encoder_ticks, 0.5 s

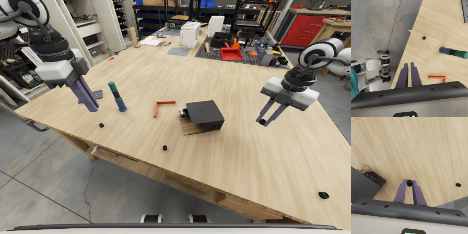R joints 109 63 -109 98 -82 87 83, 460 -363 144, 0 -1 -100, -76 -65 1, 20. L joints 105 55 -88 100 -79 103 146, 453 289 232, -1 0 -100, 98 18 -1, 10. Torso joints 308. Base. Head 0 48. Camera 149 0 515, 67 0 -74, 0 -100 0
3284,2768,810,3168,1114,3041,2989,20,3245,2674,1042,3180,1151,3214,3713,10,308,0,0,2048,2047,2595

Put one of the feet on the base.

3262,2557,821,3068,1160,3010,3089,1,3247,2673,1043,3178,1153,3217,3713,10,306,0,0,2048,2047,2594
